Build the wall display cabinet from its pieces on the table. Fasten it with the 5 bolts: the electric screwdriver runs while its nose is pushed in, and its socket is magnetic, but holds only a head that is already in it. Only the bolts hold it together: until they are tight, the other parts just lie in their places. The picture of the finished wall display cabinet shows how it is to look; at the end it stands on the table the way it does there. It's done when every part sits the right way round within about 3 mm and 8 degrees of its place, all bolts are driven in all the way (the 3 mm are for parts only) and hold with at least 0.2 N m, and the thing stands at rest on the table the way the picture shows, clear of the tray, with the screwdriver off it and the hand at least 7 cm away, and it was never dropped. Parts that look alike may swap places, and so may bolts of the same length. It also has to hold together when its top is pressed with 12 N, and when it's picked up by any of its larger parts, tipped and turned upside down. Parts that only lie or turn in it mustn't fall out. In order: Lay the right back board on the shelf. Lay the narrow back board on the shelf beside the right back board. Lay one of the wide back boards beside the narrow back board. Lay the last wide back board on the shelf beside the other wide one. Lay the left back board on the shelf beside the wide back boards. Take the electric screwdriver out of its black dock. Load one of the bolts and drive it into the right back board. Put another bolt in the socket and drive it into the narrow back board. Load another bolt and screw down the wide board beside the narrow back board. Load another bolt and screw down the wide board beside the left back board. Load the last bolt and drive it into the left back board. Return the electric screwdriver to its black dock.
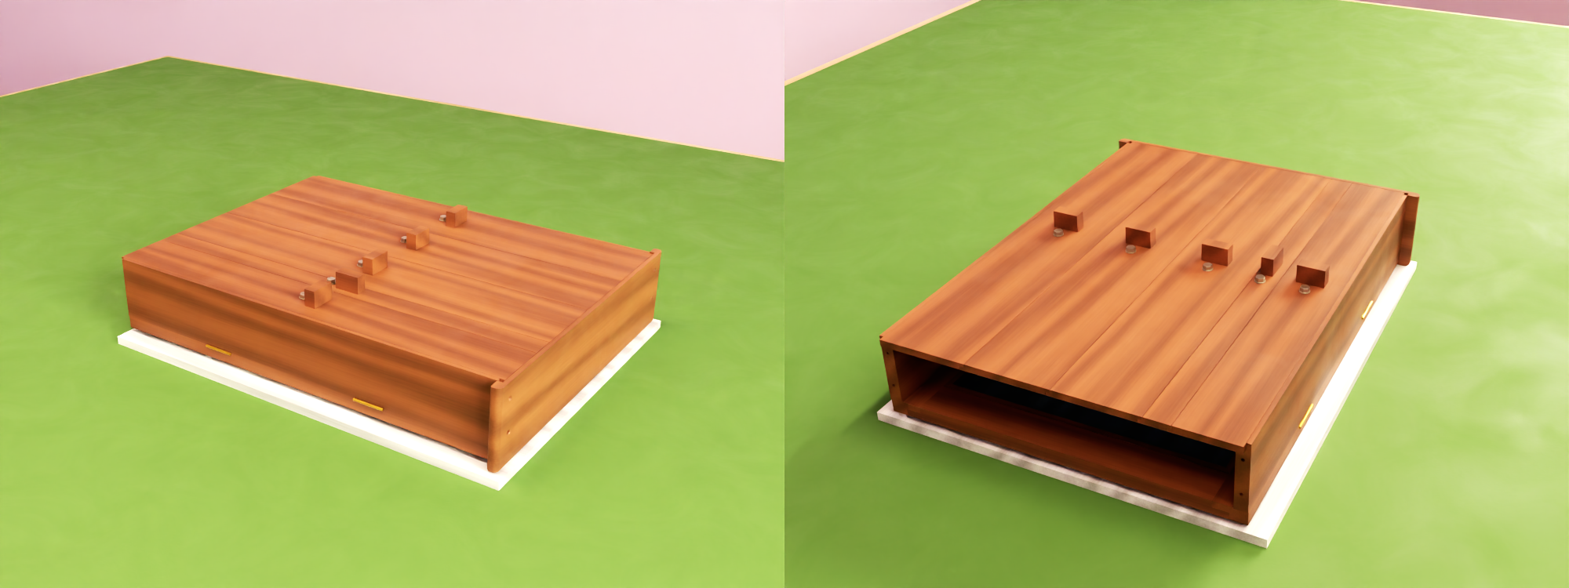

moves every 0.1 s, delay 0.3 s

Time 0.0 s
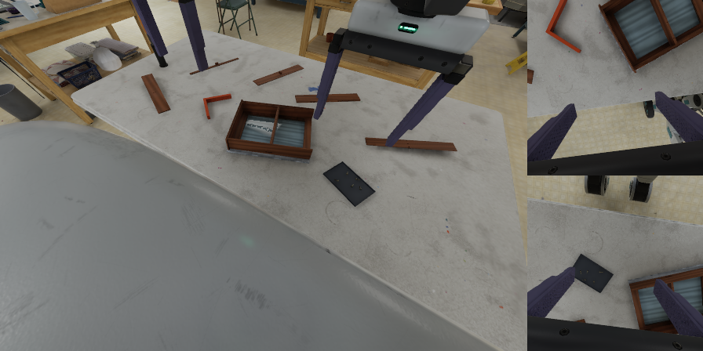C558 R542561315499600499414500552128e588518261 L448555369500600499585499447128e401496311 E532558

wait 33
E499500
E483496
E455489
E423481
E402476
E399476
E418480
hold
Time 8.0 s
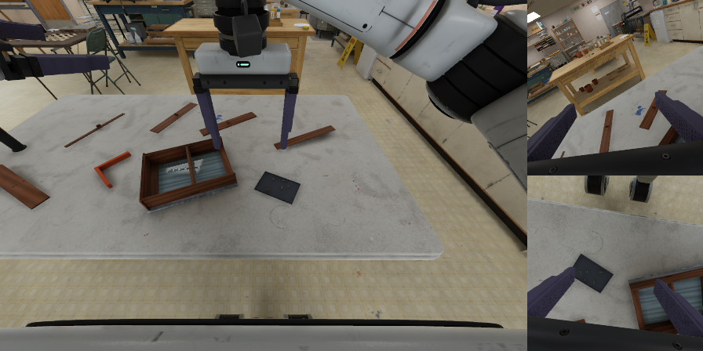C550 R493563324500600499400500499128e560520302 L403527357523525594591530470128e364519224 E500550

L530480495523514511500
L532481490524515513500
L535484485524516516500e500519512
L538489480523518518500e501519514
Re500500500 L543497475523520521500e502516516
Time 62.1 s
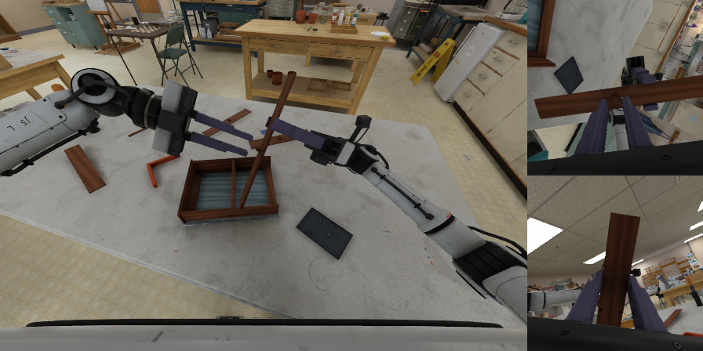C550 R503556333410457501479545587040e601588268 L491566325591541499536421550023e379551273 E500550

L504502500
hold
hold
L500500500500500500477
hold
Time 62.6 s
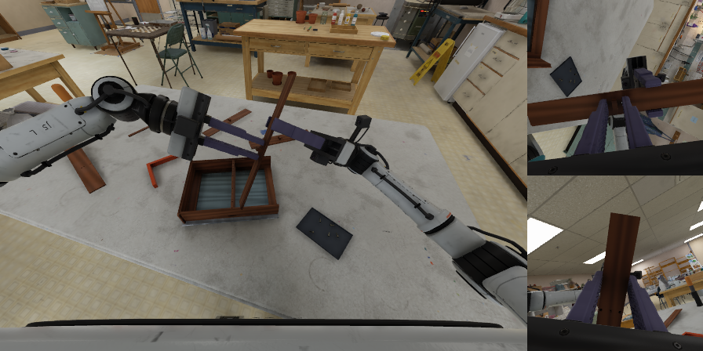C550 R503556333410457501479545587040e601588268 L497568325591541499536421550023e381552276 E500550

hold
hold
hold
hold
hold
hold
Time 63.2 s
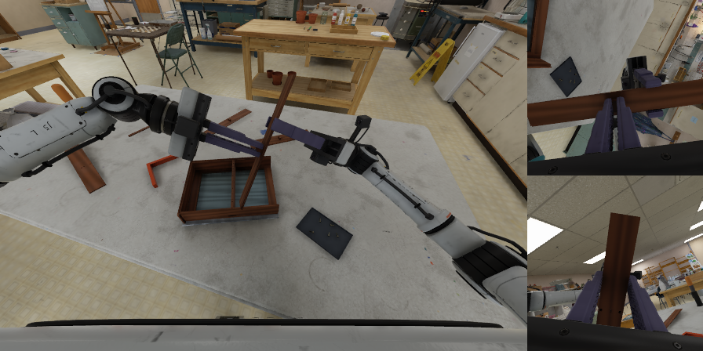C550 R503556333410457501479545587040e601588268 L497569325591541499536421550007e381552276 E500550

hold
hold
hold
hold
hold
hold
R500500500500500500525
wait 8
R501501500
R503501500
R511504501
R520508501
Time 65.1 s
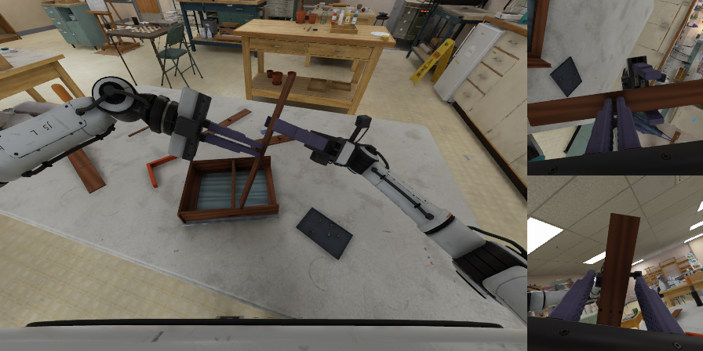C550 R503556333410457501479545587065e601588268 L497569325591541499536421550007e381552276 E500550

R523510500
R519509499
R512507499
R505503500
R501500500
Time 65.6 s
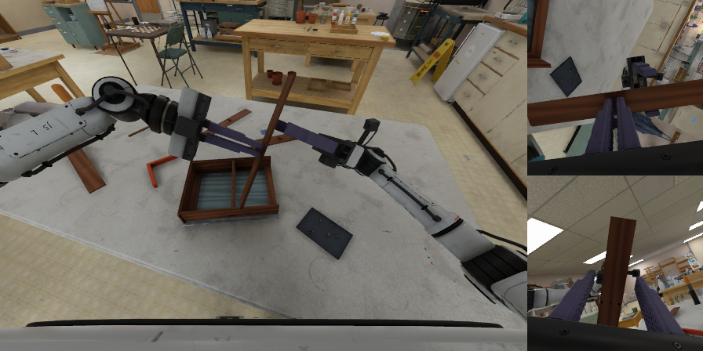C550 R510559333410457501479545587065e604587265 L497569325591541499536421550007e381552276 E500550

hold
hold
hold
hold
hold
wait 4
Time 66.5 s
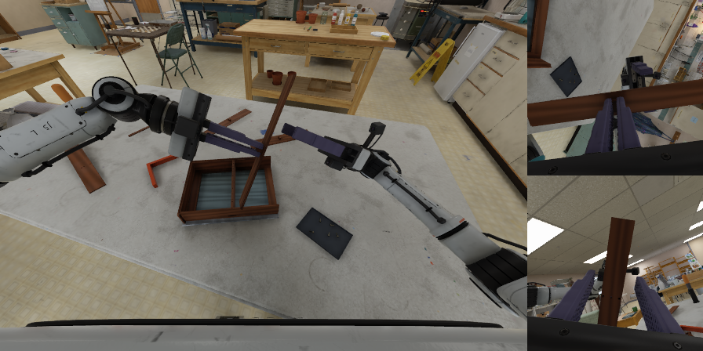C550 R513561333410457501479545587065e605587264 L497569325591541499536421550007e381552276 E500550

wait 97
R503501500 L499502501500501501500
R507503500 L497504504501501503500
R513506500500500498500 L495508508502501506500
R518509499500500494500 L492512512503501509500
R522511498500500487500 L490517516504502512500
R523511496500500481500 L487520519505503515500
R523510495500499475500 L484523524506504518500
R521509494500499469500 L482525528507505521500e520481521
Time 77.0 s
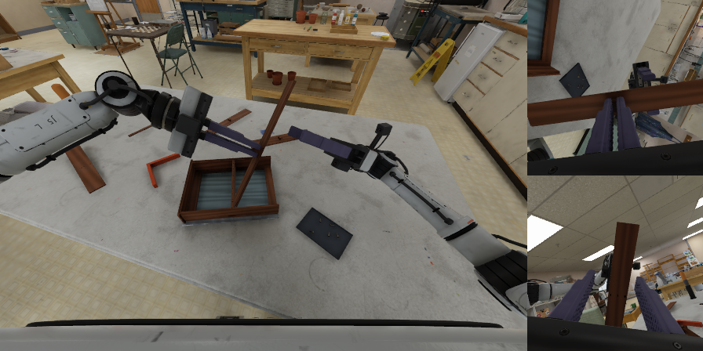C550 R518563333408461501481546587065e608586263 L494572328587549499544423547007e383550278 E500550

R519508494500500466500 L481527530506506523500
R520508494500500466500 L479527530506506524500
R521508495500499466500 L478528529506507524500
R523508495500499465500 L478528529506507523500
R524507495500500465500 L478528529505507523500
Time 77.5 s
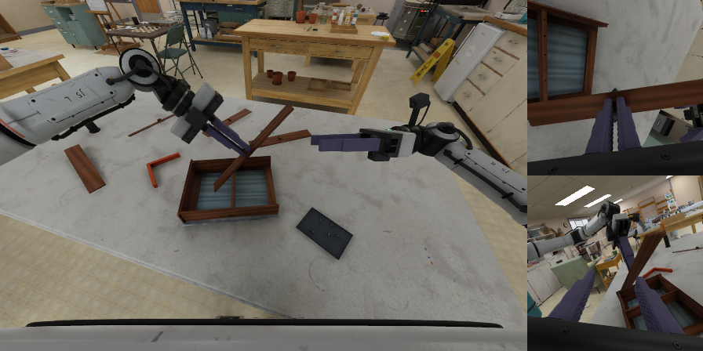C550 R530568330400509501505549587065e624565260 L486584341565576498572439535007e393543288 E500550

R525506494500500466500 L478527529504507523500
R526506494500500466500 L481526527503507521500
R527505495500500465500 L483525523502507518500
R528503495500500465500 L486522518502505515500
R528501495500500466500e485476523 L490519514502504511500
